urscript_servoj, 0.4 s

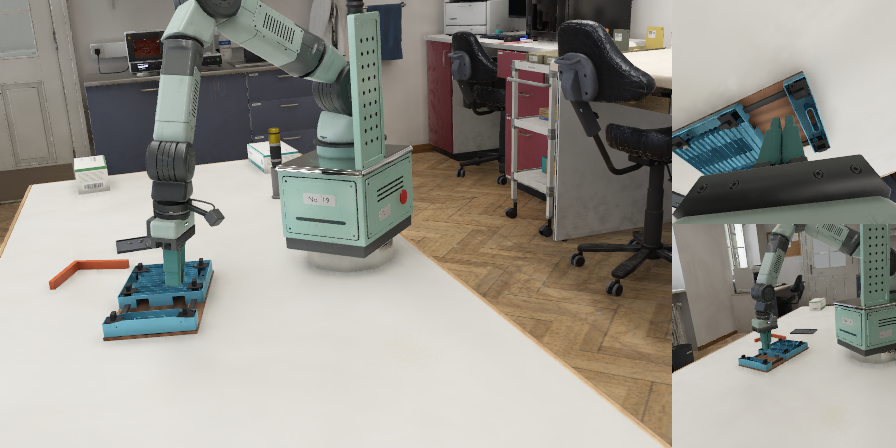R joints -61 51 20 107 -45 28 96, 137 432 852, 9 4 -100, -32 95 1, 6. Camera -783 1411 1347, 48 -83 -30, -87 -48 -6
servoj([-1.0562, 0.8849, 0.3472, 1.8626, -0.7929, 0.4898, 1.6719])
rq_move(239)

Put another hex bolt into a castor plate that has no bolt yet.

servoj([-1.2047, 0.8725, 0.2746, 1.9171, -0.9937, 0.4026, 1.7377])
rq_move(255)
